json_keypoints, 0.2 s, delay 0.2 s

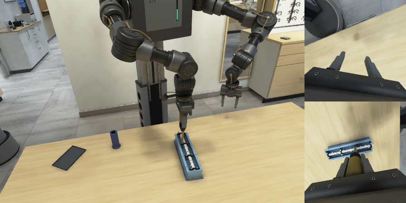R 494 -105 188, 0 -1 -100, -95 31 0, 34. L 401 268 116, 0 0 -100, 73 68 0, 60. Base. Camera 1123 -507 744, -80 32 -51, 41 91 -7
{"right": {"points": [493.9, -103.7, 308.5, 519.4, -113.3, 188.5, 467.7, -96.4, 188.5]}, "left": {"points": [400.2, 267.4, 235.9, 430.0, 294.9, 116.0, 371.3, 240.3, 115.7]}, "base": [0.0, 0.0, 0.000]}

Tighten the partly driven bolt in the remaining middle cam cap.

{"right": {"points": [493.9, -104.4, 305.2, 514.9, -111.8, 185.2, 472.6, -97.9, 185.2]}, "left": {"points": [400.7, 267.3, 235.7, 430.5, 294.8, 115.8, 371.7, 240.2, 115.5]}, "base": [-0.1, 0.0, 0.000]}
